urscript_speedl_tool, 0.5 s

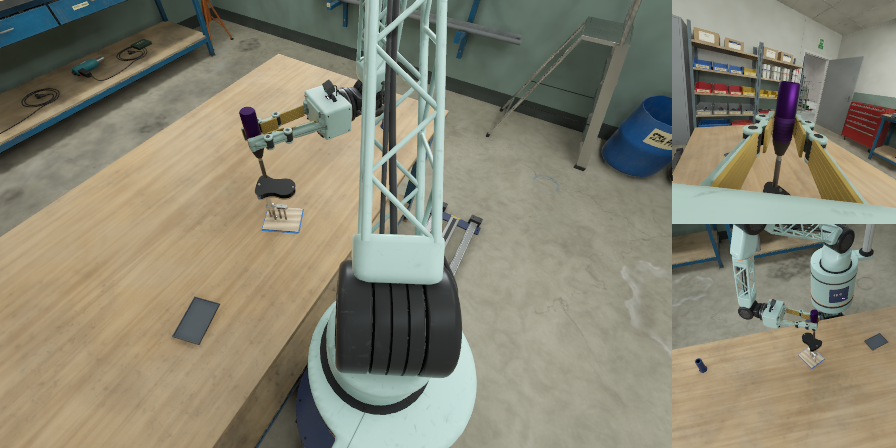R -196 485 607, -87 2 -49, -49 0 87, 35. Base. Camera 825, 0 81 58, 100 0 0

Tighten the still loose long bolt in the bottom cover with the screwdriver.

speedl(in_tool([-0.021, 0.023, 0.035, 0.00, 0.00, 0.00]), a=5)
rq_move(220)
set_base([0.000, 0.000, 0.000])
